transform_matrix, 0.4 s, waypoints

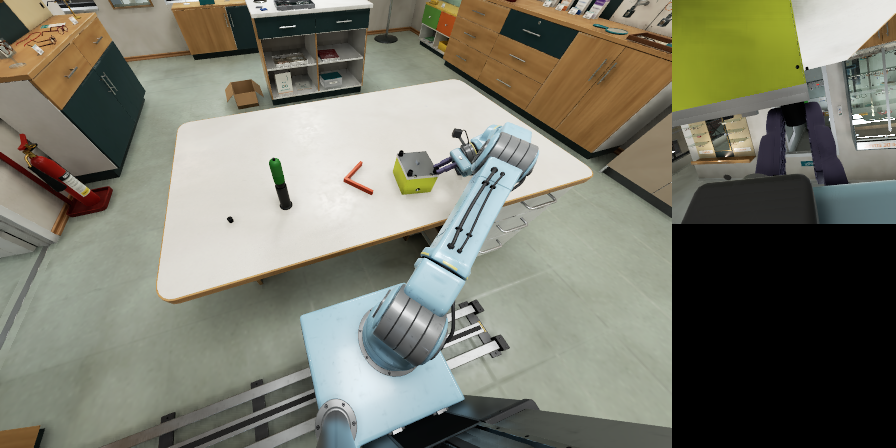R 506 -378 867, 14 85 -50, -98 18 2, 17. Base. Camera 9 163 1407, 55 -17 -81, -30 -95 0
matrix: -0.107 -0.984 0.143 0.506 -0.492 0.177 0.852 -0.378 -0.864 0.021 -0.503 0.867; gripper: 0.017
base: 0.000 0.000 0.000

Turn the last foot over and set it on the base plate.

matrix: -0.111 -0.986 0.128 0.506 -0.493 0.166 0.854 -0.378 -0.863 0.032 -0.504 0.867; gripper: 0.032
